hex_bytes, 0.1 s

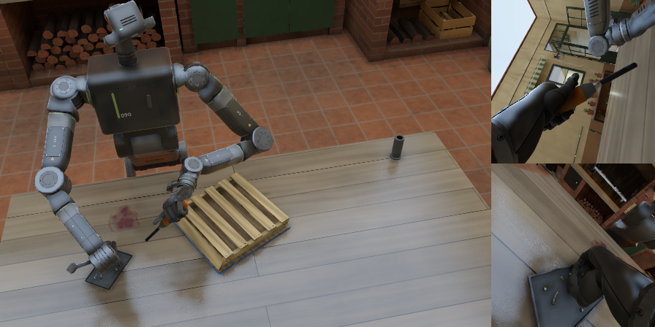R -547 1416 1025, -4 99 10, -38 -11 92, 0, tips 17 41 105, 19 54 107, 7 44 67, -10 42 59, -21 41 54. L -260 1215 1008, 25 53 -81, 60 57 56, 0, tips 65 -96 78, 21 -31 74, 6 -28 62, -11 -27 57, -28 -40 70. Base. Camera 1415, -3 68 73, 100 4 0

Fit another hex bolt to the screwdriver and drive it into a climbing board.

7FB8087D180B7F2854FF7800800800800800800800800800800800800800800800800800800800800800FFF800800800800800800800800800800800800800800800800800800
